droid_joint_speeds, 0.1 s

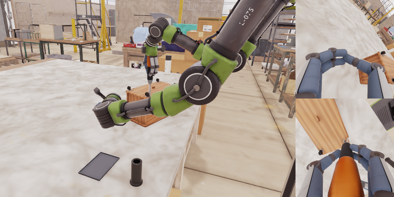R joints -15 20 95 -28 -83 -144, 616 -140 306, 1 -6 -100, -89 46 -3, 19, tips 0 -16 144, 12 20 146, -12 21 146. L joints 7 18 50 99 -68 16, 699 131 190, 82 -40 -42, -17 -86 49, 0, tips 0 4 129, 12 -3 130, -12 -5 131. Torso joints 777. Base. Camera 69 776 565, 48 -80 -35, -85 -53 4

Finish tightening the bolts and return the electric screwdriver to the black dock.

[0.00, 0.11, 0.30, 0.02, -0.35, -0.19, 0.96, 0.000, 0.000, 0.000, 0.000, 0.000, 0.000, 0.000, 0.000, 0.000, 0.00, -0.01, 0.02, 0.00, 0.00, 0.01, 1.00, 0.000, 0.000, 0.000, 0.000, 0.000, 0.000, 0.000, 0.000, 0.000, 0.000, 0.000, 0.000, 0.00]
